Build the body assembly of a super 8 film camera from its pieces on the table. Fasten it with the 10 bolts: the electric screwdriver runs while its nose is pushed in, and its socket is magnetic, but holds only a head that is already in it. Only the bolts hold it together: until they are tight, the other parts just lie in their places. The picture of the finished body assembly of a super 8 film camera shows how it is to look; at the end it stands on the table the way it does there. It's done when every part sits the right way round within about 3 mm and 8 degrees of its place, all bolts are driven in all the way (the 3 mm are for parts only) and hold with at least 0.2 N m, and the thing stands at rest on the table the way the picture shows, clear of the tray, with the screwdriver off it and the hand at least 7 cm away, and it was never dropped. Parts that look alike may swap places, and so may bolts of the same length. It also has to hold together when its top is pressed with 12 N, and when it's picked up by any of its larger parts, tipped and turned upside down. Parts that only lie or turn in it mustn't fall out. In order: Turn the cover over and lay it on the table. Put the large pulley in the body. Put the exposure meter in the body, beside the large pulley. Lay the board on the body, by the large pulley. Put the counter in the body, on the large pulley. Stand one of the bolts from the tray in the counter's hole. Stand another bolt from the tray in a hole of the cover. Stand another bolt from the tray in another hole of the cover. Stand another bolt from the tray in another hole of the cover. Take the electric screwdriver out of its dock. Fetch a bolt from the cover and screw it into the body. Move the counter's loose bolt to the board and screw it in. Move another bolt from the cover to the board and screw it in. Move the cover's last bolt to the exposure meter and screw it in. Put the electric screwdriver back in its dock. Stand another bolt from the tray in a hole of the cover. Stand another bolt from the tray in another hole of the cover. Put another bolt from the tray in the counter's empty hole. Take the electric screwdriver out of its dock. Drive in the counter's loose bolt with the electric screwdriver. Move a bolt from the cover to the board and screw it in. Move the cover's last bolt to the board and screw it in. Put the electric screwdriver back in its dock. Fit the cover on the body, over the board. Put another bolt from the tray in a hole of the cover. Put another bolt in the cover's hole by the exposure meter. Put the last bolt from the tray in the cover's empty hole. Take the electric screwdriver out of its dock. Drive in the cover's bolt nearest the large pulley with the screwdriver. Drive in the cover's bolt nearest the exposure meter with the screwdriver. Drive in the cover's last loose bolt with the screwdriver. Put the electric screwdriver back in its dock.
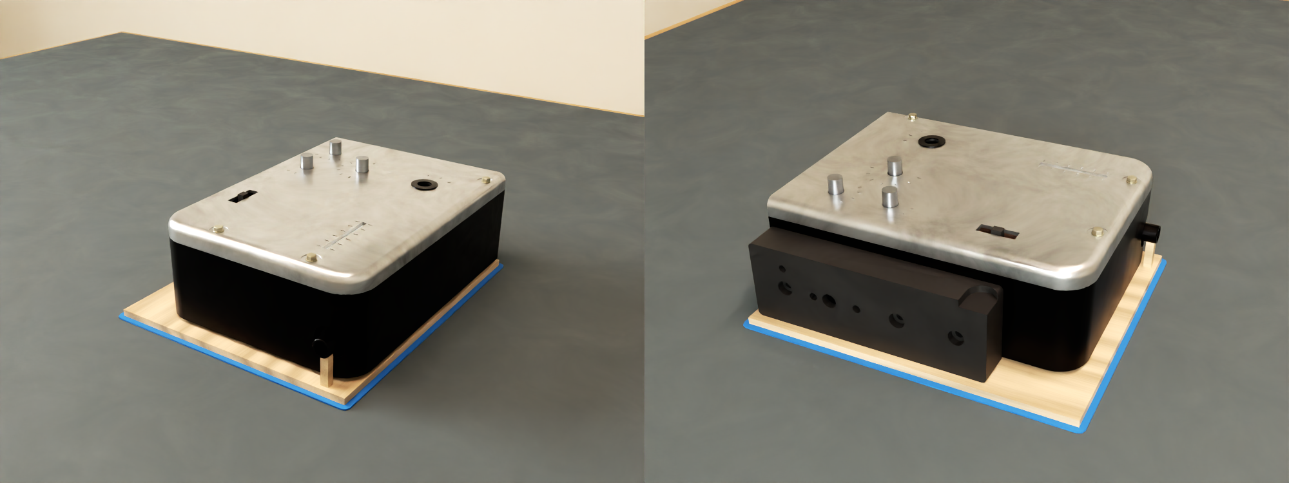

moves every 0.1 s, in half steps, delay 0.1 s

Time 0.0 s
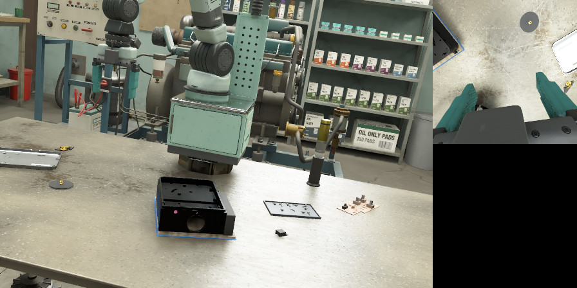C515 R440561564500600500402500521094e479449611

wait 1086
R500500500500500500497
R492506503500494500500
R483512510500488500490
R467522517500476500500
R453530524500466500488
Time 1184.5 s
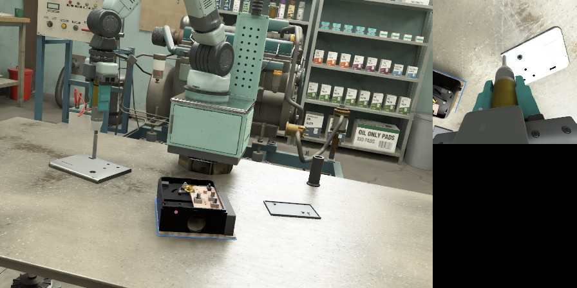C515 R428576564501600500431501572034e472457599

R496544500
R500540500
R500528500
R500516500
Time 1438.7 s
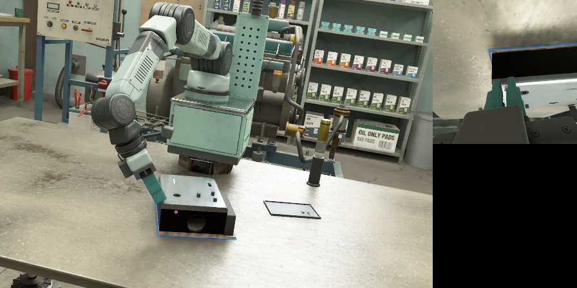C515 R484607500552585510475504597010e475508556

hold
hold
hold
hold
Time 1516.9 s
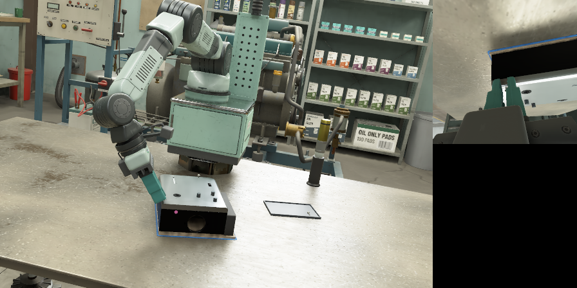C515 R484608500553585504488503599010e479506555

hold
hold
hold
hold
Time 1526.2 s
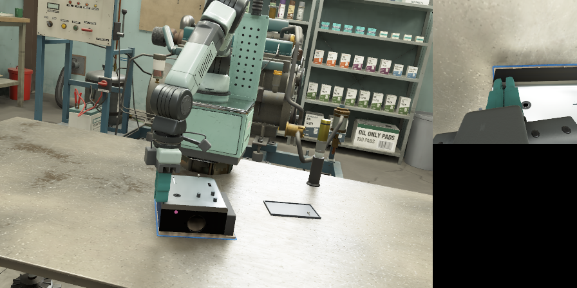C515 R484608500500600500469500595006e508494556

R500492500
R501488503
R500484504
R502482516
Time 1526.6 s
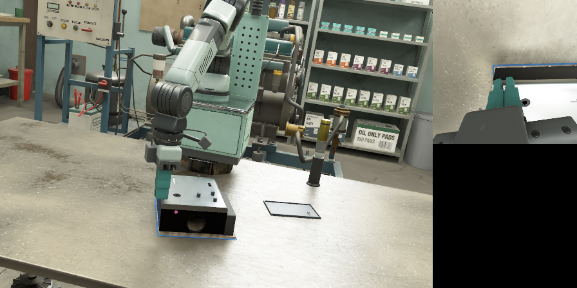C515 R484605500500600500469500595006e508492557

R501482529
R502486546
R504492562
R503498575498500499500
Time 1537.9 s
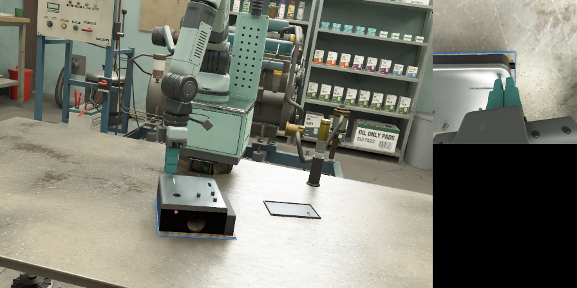C515 R485606545501600497470503595006e499471571

R500506500
R500504500
hold
hold
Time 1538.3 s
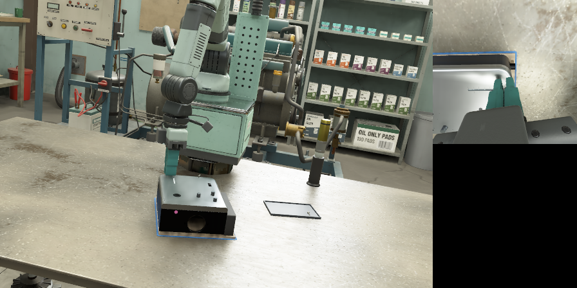C515 R485607545501600497470503595006e498472571

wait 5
R500500500500500500514
R500500500500500500505
hold
hold
hold
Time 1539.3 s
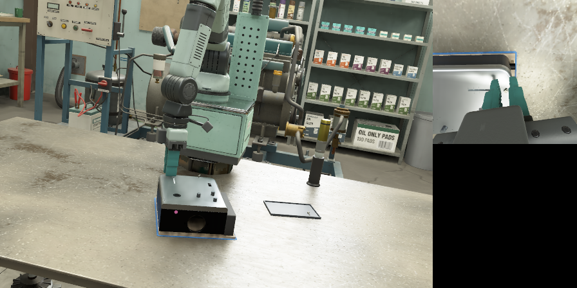C515 R485607545501600497470503595011e498472571

hold
hold
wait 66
R500498500
R500494500
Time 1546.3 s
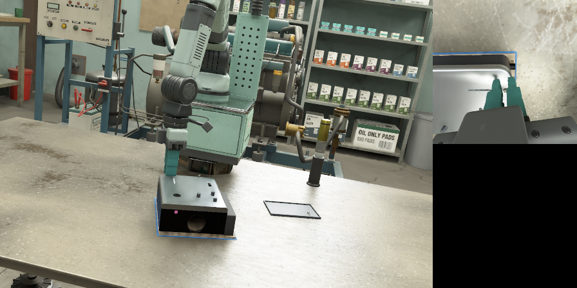C515 R485607545501600497470503595011e498471571

R503486499499498502500
R507476499499496502500
R523472497499490502500
R542472492498482504500
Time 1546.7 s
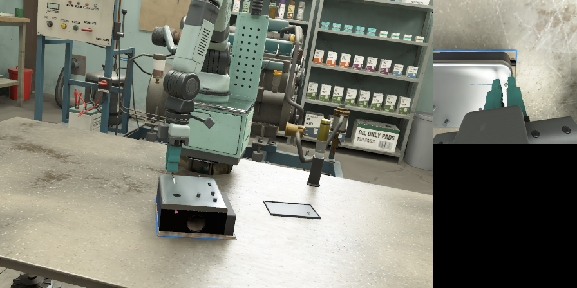C515 R489602544499600497464503593011e502468574

R565478490495474507500
R582482491494466508500
R593488489494460508500
R599492487494458508500
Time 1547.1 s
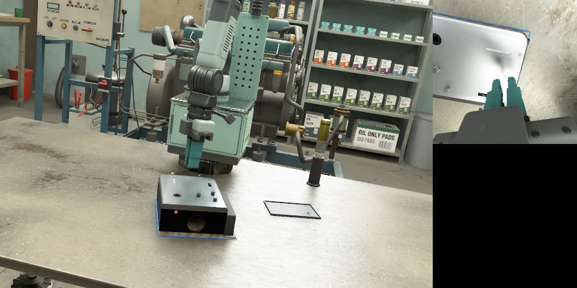C515 R504598542496600492444504583011e517465578

R605496487492456510500
R606498490492456510500
R607500493491458507500
R609500498491460507500
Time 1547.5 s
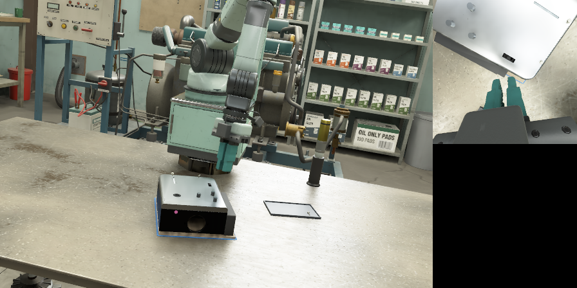C515 R527598540493599484420504561011e535466584

R609498504491460507500
R607496508491458507500
R602502510491460505500
R603510513490462504500
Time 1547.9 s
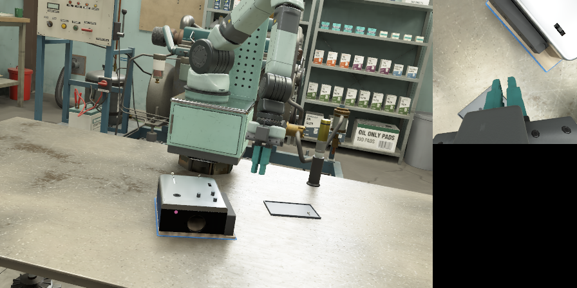C515 R552598542494597475405503531011e550468593

R599524517490462502500
R596538520490464502500
R588548522492468503500
R585560525492468503500
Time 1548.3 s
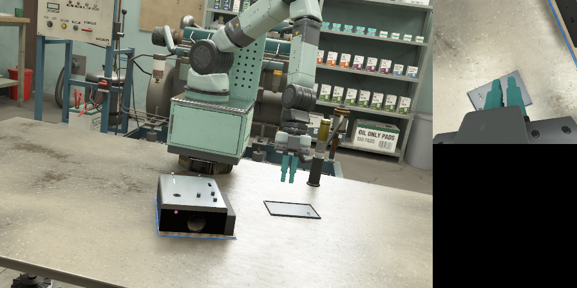C515 R570605546499595468400501508011e564476599

R576562525493470501500
R560554523494476500500
R549542518494482500500
R533530509496488500500
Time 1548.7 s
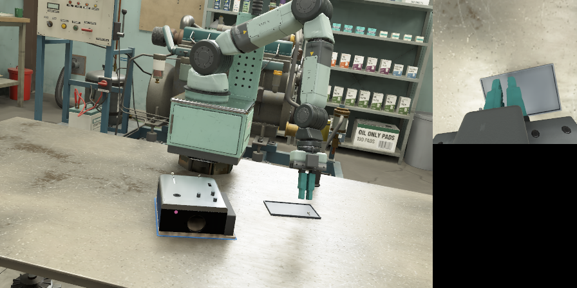C515 R584617551504593464401500489011e574487602

R516516502498494499500
R506508500
hold
hold
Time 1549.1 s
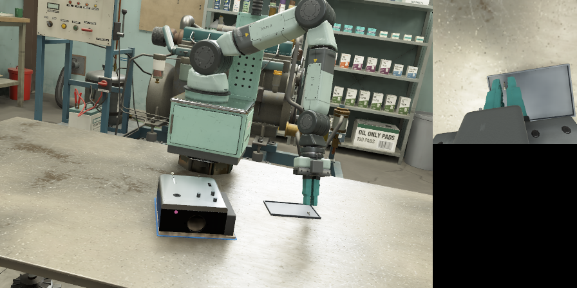C515 R586619551505593463401500486011e576489603

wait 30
R500500500497498501500
R500502500492498499500
R502504501484498498500
R503508499474498496500
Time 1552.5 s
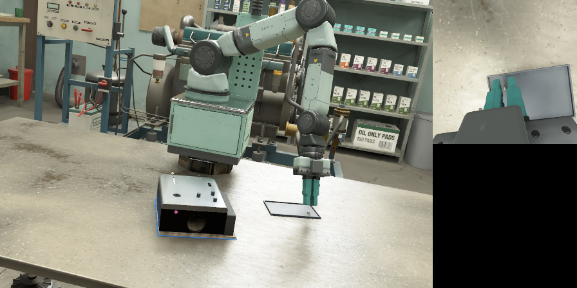C515 R586619551506591459401500486011e578491606

R504510500466498494500
R502510501459498494500
R502508501459496494500
R502510501467496497500
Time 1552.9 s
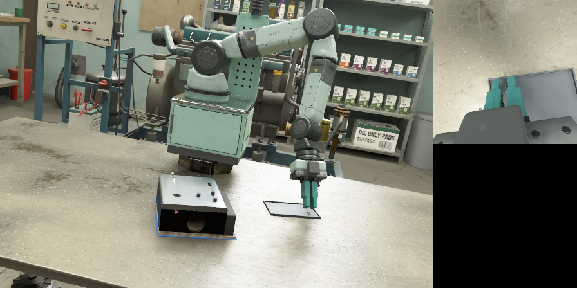C515 R587621551511577438401500484011e589503621

R502508501477498497500
R502506501488500497500
R500504500494500500500
hold
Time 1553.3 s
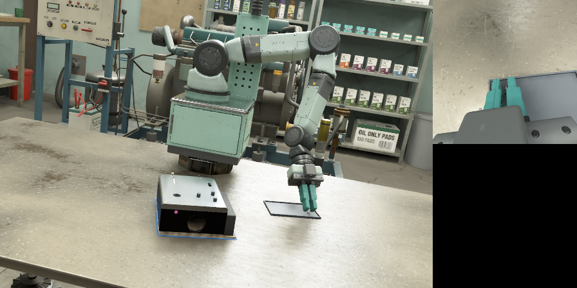C515 R587623551513567427402500482011e592510628

R500502500
hold
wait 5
R500502500
R501504498
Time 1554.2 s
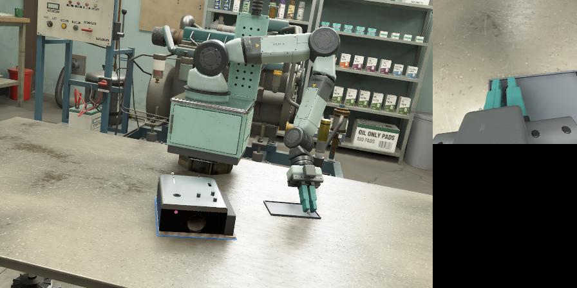C515 R587623551513567427402500482011e592511628

R501506498
R500506500
R499506502
R500500500
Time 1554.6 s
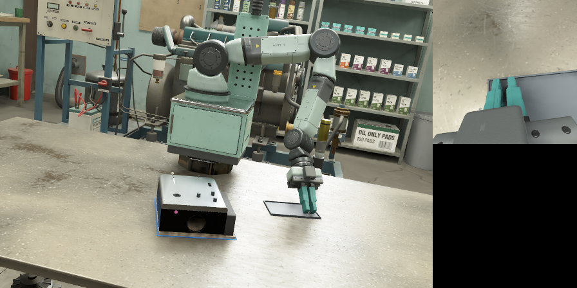C515 R587624551513566426402500482011e593512628

hold
hold
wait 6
R500500500500500500489
hold
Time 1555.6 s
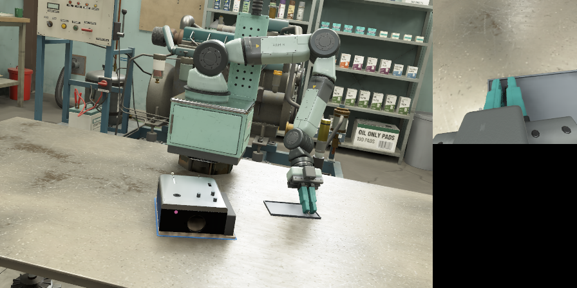C515 R587624551513567427402500482011e593512628

hold
hold
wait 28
R502496501
R501490503
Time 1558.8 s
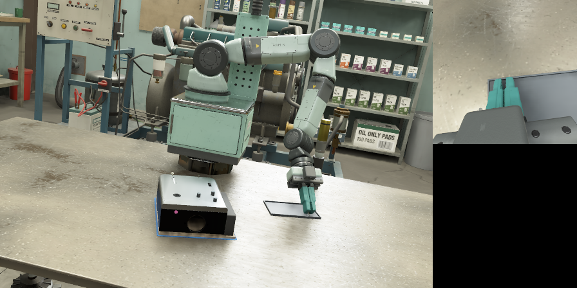C515 R587624551513567427402500482006e593511628

R498478499503502499500
R492464492504504500500
R482452486507508499500
R470442479512514496500
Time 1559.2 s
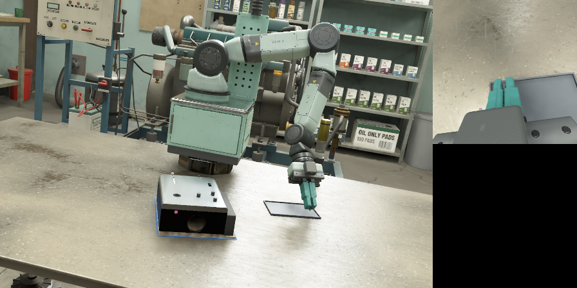C515 R586618550512568428401500484006e590503626

R455434468519522495500
R442432456525528493500
R434436451527532492500
R426440448530536491500
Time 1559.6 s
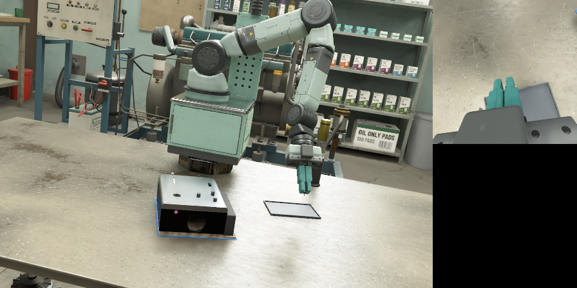C515 R576604542504578438400506502006e575482612

R422452448531538489500
R414464447531538487500
R415478449532538485500
R409486447533542483500
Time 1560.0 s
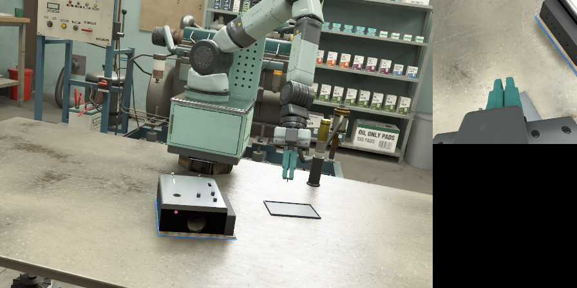C515 R558595531496590457406511532006e555471595

R410494451532540481500
R404500454530540480500
R404502455529540477500
R406502456527540477500
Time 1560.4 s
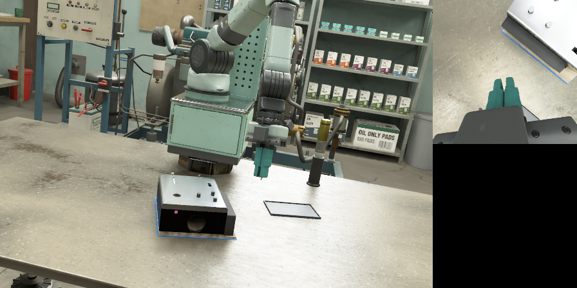C515 R538594521500598481422512561006e535471579

R403502457525540476500
R402504459526542474500
R406508465524540473500
R402512465522540472500
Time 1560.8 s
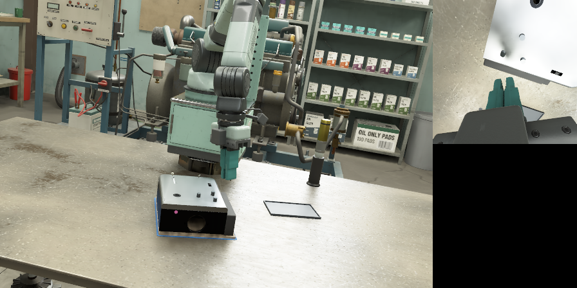C515 R515595511518598500450509586006e515478566

R402514465520540472500
R405516467520538472500
R406518470518538473500
R415520475515534474500
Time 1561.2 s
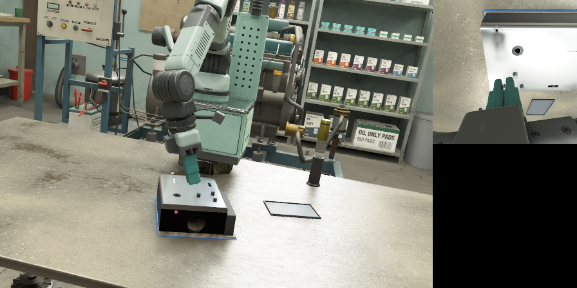C515 R495598504539592506478503598006e495491558

R425522482512530477500
R443524487510524482500
R464522492505514489500
R484520498502506496500
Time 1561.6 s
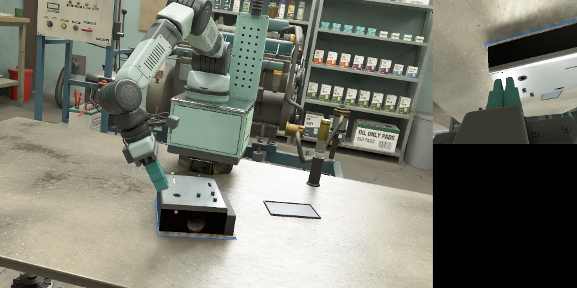C515 R483602501551586505495497600006e482503555

R496514500
hold
R503500499500500500500
hold
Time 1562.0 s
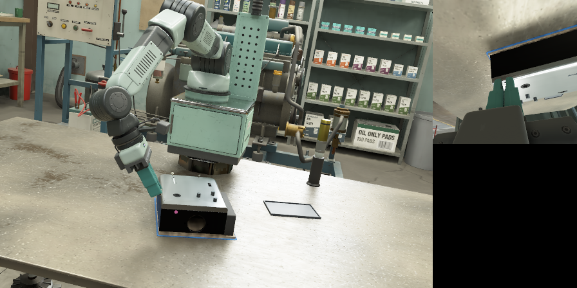C515 R482604501552585505496497600006e481504555

R500500500
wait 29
R503502499
R504504500
R506506500
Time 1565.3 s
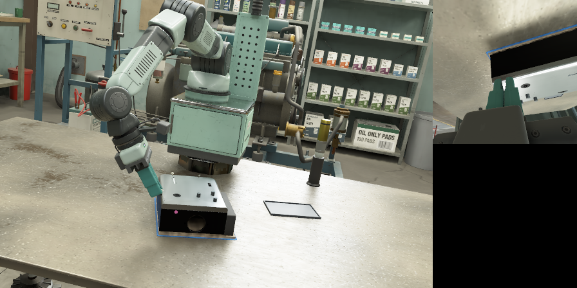C515 R482605500552585505496497600006e481504555

R507508499
R507508499
R506506500
R502506501
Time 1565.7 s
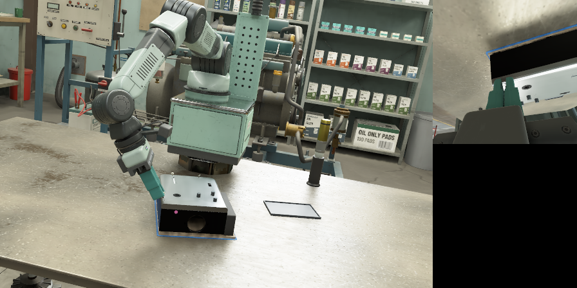C515 R483606500552585505496497600006e482505554

R500506500
R500506500
R502506501
R500506500
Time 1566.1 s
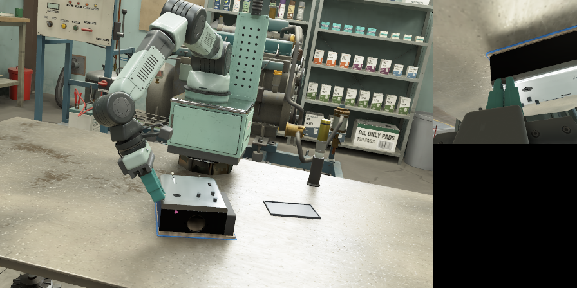C515 R484607500552585505496497600006e482506554

R500504500
hold
hold
hold
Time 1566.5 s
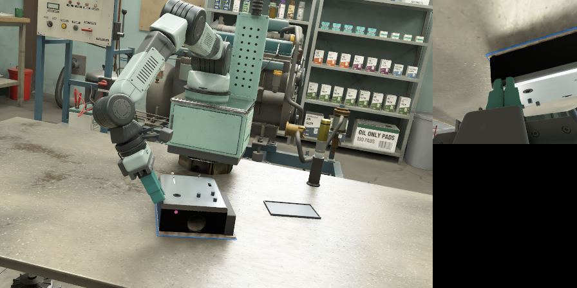C515 R484608500552585505496497600006e482506554

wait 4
R500500500500500500514
R500500500500500500504
hold
hold
hold
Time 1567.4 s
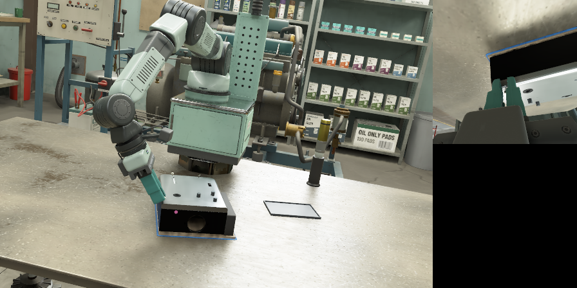C515 R484608500552585505496497600010e482506554

hold
hold
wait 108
R500496500
R498492499
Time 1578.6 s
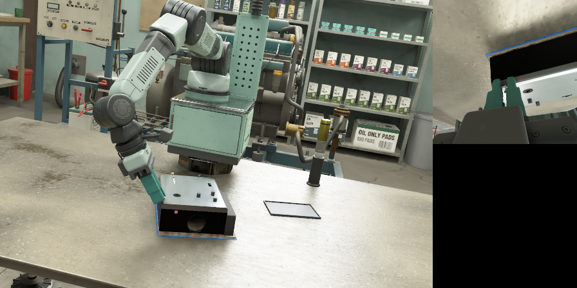C515 R484608500552585505496497600010e482506554

R500482500
R501470503500498500505
R514454502500492500500
R532444502497486501500
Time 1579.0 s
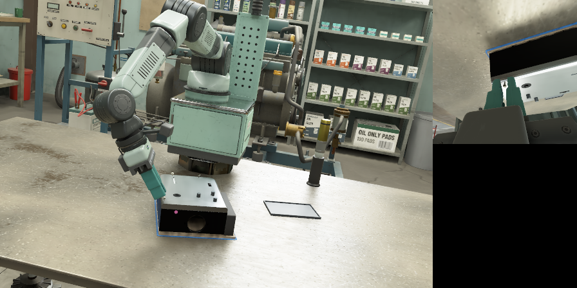C515 R484603501552585505495497600015e483502555

R554438505497480503500
R573436507497474503503
R582436510496468505500e562452513
R583438513496466505503
